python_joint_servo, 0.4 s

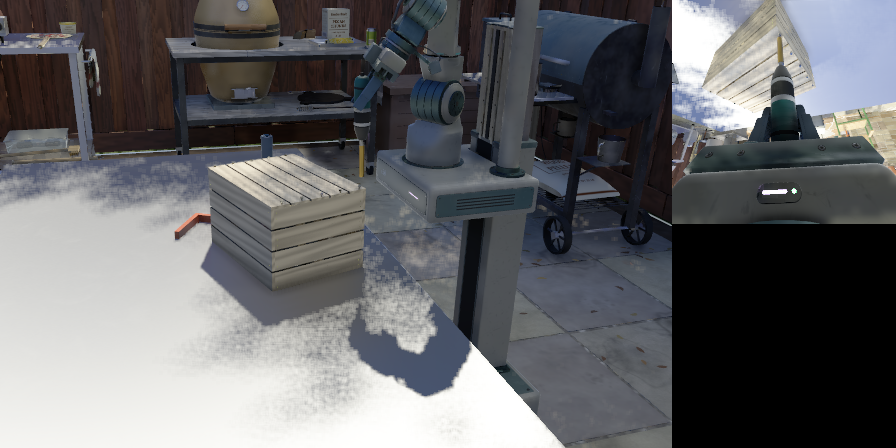R joints -28 -2 28 120 -39 56 91, 374 265 380, 54 -13 -83, 24 97 0, 34. Torso joints 525. Base. Camera 855 1555 662, -30 -88 -37, -95 31 2
arm.servo_j([-0.493, -0.034, 0.485, 2.090, -0.677, 0.976, 1.581])
arm.gripper.move(0.034)
torso.move(0.525)
base.move(0.000, 0.000, 0.000)

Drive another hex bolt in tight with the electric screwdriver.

arm.servo_j([-0.488, -0.033, 0.480, 2.084, -0.677, 0.975, 1.569])
arm.gripper.move(0.000)
